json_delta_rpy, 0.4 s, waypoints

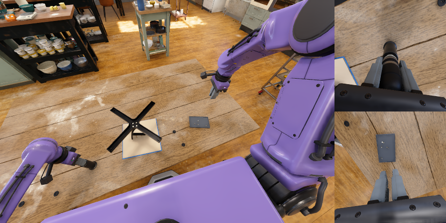R 461 -379 282, 1 0 -100, 98 -17 1, 13. L 343 391 131, 0 1 -100, 43 90 0, 34. Base. Camera 119 -18 752, 54 -15 -83, -27 -96 0

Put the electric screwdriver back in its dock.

{"right": {"position": {"x": 0.2, "y": -1.0, "z": 0.3}}, "left": {"position": {"x": 0.9, "y": -0.3, "z": 0.9}, "rotation": {"roll": 0.1, "pitch": -0.3, "yaw": -0.6}, "grip": 0.75}, "base": {"forward": 0.1, "left": 0.0, "turn_left": 0.0}}
